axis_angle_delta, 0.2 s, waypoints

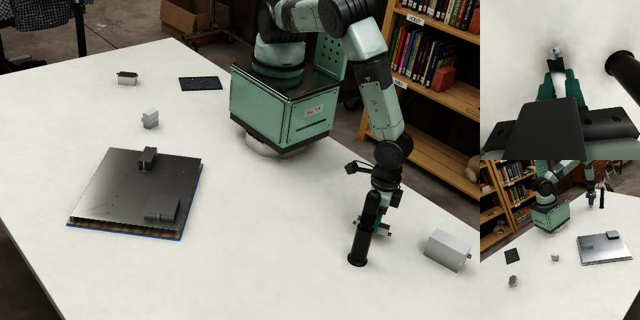R 84 460 798, 0 0 -100, 89 45 0, 20. Camera 1040 1033 1687, -54 -62 -57, -78 62 7

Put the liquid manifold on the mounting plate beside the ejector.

position: 1.6 -2.7 2.1; rotation: -0.02 0.00 -1.00 2.7; gripper: 0.0
